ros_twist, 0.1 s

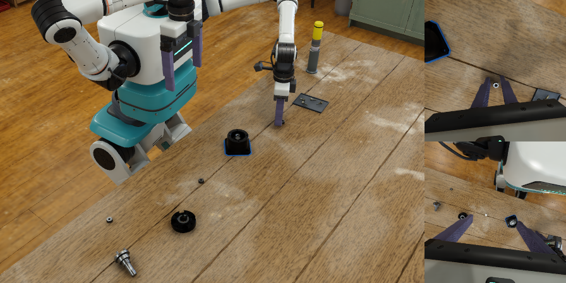R 257 -165 327, 0 0 -100, 0 100 0, 128. L 424 165 16, 0 0 -100, -34 94 0, 29. Base. Camera 850 -1059 982, -38 67 -64, 87 49 0

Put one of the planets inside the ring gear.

right_twist: {linear: {x: 0.000, y: 0.000, z: 0.000}, angular: {x: 0.00, y: 0.00, z: 0.00}}
right_gripper: {position: 0.128}
left_twist: {linear: {x: 0.000, y: 0.000, z: 0.000}, angular: {x: 0.00, y: 0.00, z: 0.00}}
left_gripper: {position: 0.024}
cmd_vel: {linear: {x: 0.000, y: 0.000}, angular: {z: 0.00}}
